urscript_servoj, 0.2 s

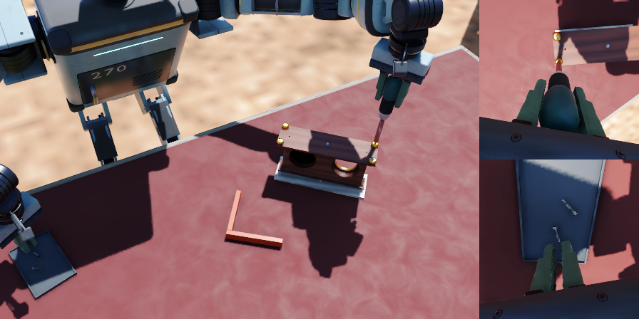R joints 95 71 -69 118 -99 90 15, 440 -360 798, -1 0 -100, 51 -86 -1, 9. L joints 134 49 -75 60 86 -114 -48, 593 453 1039, 1 -2 -100, -86 -51 0, 34. Torso joints 331. Base. Camera 1166 -195 1727, -60 30 -74, 44 90 0
servoj([1.6620, 1.2363, -1.2013, 2.0541, -1.7354, 1.5705, 0.2595]) # right
rq_move(234) # right
servoj([2.3397, 0.8501, -1.3025, 1.0521, 1.4969, -1.9897, -0.8347]) # left
rq_move(176) # left
set_torso([0.331])
set_base([0.000, 0.000, 0.0000])

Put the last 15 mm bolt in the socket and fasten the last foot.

servoj([1.6552, 1.2328, -1.2066, 2.0498, -1.7411, 1.5654, 0.2582]) # right
rq_move(232) # right
servoj([2.3362, 0.8533, -1.3166, 1.0565, 1.5038, -1.9793, -0.8343]) # left
rq_move(255) # left
set_torso([0.333])
set_base([0.000, 0.000, -0.0001])
